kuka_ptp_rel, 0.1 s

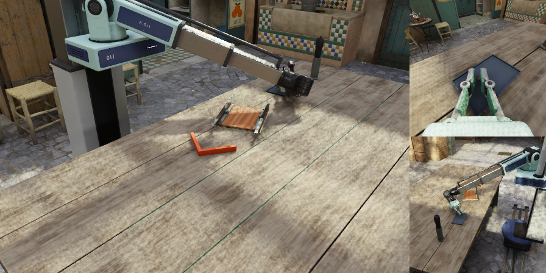R joints -35 69 196 196 64 -100 63, 524 583 32, -77 54 -34, 57 82 0, 11. Torso joints 680. Base. Camera 1292 -750 610, -60 63 -50, 73 68 0

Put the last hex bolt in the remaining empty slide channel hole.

PTP_REL {A1 -0.01, A2 -0.09, A3 0.2, A4 0.2, A5 -0.01, A6 0.04, A7 -0.07}
